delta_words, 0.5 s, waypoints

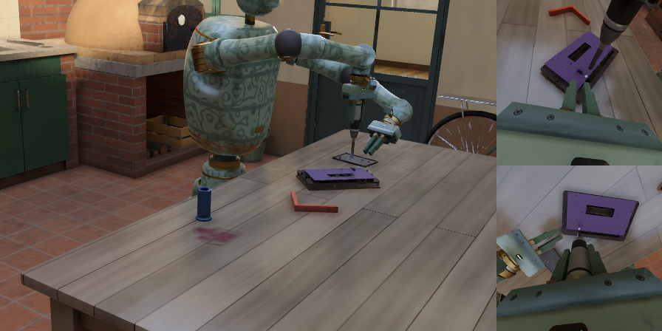R 391 477 2070, 0 100 0, -84 0 -54, 31. L 455 596 2098, -60 60 -53, -67 -1 75, 12. Base. Camera 692, 1 30 95, 100 -5 0

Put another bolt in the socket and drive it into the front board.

R up 1 tipaway 0 close 10 L left 13 down 3 away 110 tipaway 24 ccw 9 tipright 16 open 12 B500500500
